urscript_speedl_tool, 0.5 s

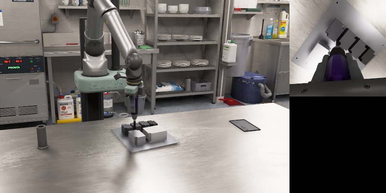R -40 448 1301, 2 100 9, 35 -9 93, 31. Base. Camera 595, 0 29 96, 100 -2 0

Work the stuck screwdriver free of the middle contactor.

speedl(in_tool([0.001, 0.002, 0.001, 0.02, -0.01, -0.01]), a=5)
rq_move(207)
set_base([0.000, 0.000, 0.000])
